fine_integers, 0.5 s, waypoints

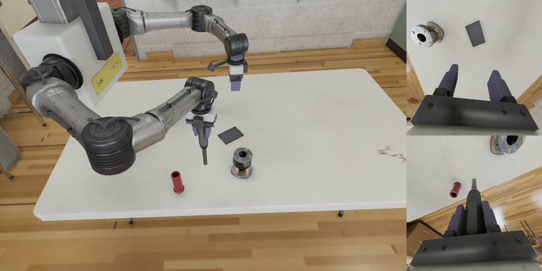R 488 -131 323, 0 -2 -100, 100 -2 0, 32. L 559 168 328, 0 0 -100, -24 97 0, 60. Base. Camera 669 -725 940, -20 67 -72, 97 23 -6
48788,-13089,32253,22393,21842,-179,3196,55857,16799,32847,-3738,31176,-66,5956,0,0,0

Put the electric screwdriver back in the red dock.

37567,-18701,31236,22409,21862,-247,1013,55886,16792,32806,-3739,31175,-52,5973,7,-13,-3
